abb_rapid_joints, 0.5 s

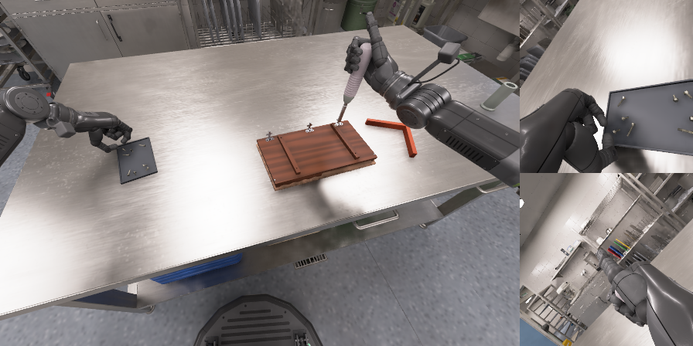R joints 76 60 -71 90 54 11 112, 667 -225 257, 34 94 8, 93 -35 14, 0, tips 66 95 80, 22 40 74, 5 36 71, -11 32 67, -28 42 73. L joints 68 53 -50 68 89 -65 -33, 615 377 15, -3 -2 -100, -80 60 1, 3, tips 18 -34 107, 18 -60 108, 6 -43 74, -10 -40 66, -21 -39 60. Torso joints 179. Base. Camera 158 -5 490, 58 -4 -81, -6 -100 1
T_ROB_R: MoveAbsJ [76.3,59.6,-70.6,89.7,53.5,10.7,111.5], vmax, fine, tool0;
T_ROB_R: g_MoveTo 0.0;
T_ROB_R: Set_thumb [66.5,94.6,79.6];
T_ROB_R: Set_index [21.8,40.3,74.5];
T_ROB_R: Set_middle [4.7,36.5,71.1];
T_ROB_R: Set_ring [-11.0,32.2,66.7];
T_ROB_R: Set_little [-28.3,41.7,72.9];
T_ROB_L: MoveAbsJ [68.1,53.0,-49.9,67.7,88.5,-64.6,-33.3], vmax, fine, tool0;
T_ROB_L: g_MoveTo 2.9;
T_ROB_L: Set_thumb [17.7,-33.9,106.7];
T_ROB_L: Set_index [18.3,-60.5,108.1];
T_ROB_L: Set_middle [6.2,-43.3,74.3];
T_ROB_L: Set_ring [-10.1,-40.3,66.2];
T_ROB_L: Set_little [-21.1,-38.8,59.7];
Set_torso [179.1];
Set_base [0.0,0.0,0.0];

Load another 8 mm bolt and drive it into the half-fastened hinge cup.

T_ROB_R: MoveAbsJ [77.4,58.4,-73.0,87.1,52.2,12.4,112.7], vmax, fine, tool0;
T_ROB_R: Set_thumb [63.8,95.8,79.9];
T_ROB_R: Set_index [22.0,41.1,69.5];
T_ROB_R: Set_middle [4.7,39.3,65.2];
T_ROB_R: Set_ring [-11.1,34.3,61.0];
T_ROB_R: Set_little [-28.4,41.8,70.4];
T_ROB_L: Set_thumb [17.7,-34.0,106.7];
T_ROB_L: Set_index [18.8,-59.8,107.8];
T_ROB_L: Set_middle [6.2,-43.4,74.5];
T_ROB_L: Set_ring [-10.1,-40.3,66.4];
T_ROB_L: Set_little [-20.9,-38.8,59.7];
Set_base [0.0,-0.1,0.0];
